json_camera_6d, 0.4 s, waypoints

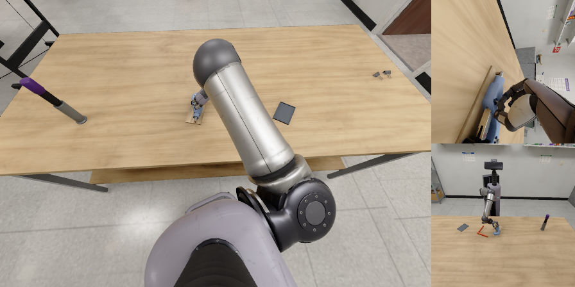R -79 -178 663, -42 8 91, -62 71 -34, 0, tips 15 34 90, 16 45 91, 5 37 58, -8 34 52. Base. Head -24 64. Camera 558, 0 -44 -90
{"arm": {"position": [-0.079, -0.178, 0.663], "rotation": [0.669, 0.702, 0.245, -0.616, 0.708, -0.345], "gripper": 0.000, "thumb": [0.015, 0.034, 0.090], "index": [0.016, 0.045, 0.091], "middle": [0.005, 0.037, 0.058], "ring": [-0.008, 0.034, 0.052]}, "base": [0.000, 0.000, 0.000], "head": [-0.417, 1.117]}

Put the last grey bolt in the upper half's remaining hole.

{"arm": {"position": [-0.077, -0.179, 0.664], "rotation": [0.669, 0.702, 0.245, -0.616, 0.708, -0.345], "gripper": 0.000, "thumb": [0.015, 0.035, 0.090], "index": [0.016, 0.044, 0.090], "middle": [0.005, 0.037, 0.058], "ring": [-0.008, 0.034, 0.052]}, "base": [0.000, 0.000, 0.001], "head": [-0.416, 1.117]}
